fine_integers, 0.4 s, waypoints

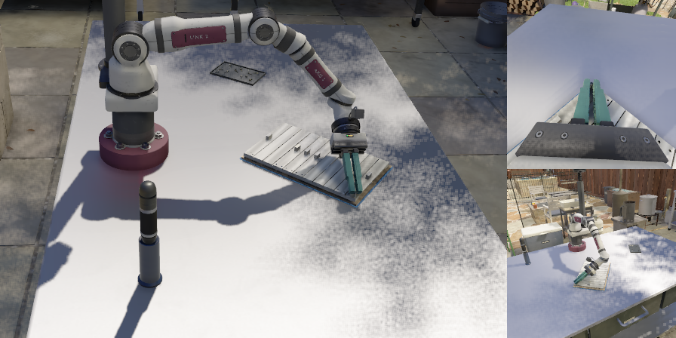R 510 -217 37, 0 -88 -47, -100 0 0, 6. Camera 69 -1439 925, 13 82 -56, 99 -12 7
50982,-21667,3653,15627,-15583,9346,599

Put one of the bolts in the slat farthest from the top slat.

50975,-21671,3351,15626,-15584,9344,0
